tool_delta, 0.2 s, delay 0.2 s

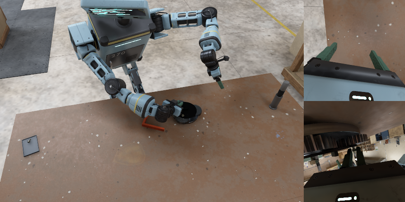R 158 1026 947, 53 41 74, -81 -2 59, 14. L 418 963 1075, 51 86 -4, -7 -1 -100, 101. Base. Camera 1078, -1 73 69, 100 1 0

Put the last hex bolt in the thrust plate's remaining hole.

R500501501500500500515 L500500500500499500500 B500500500
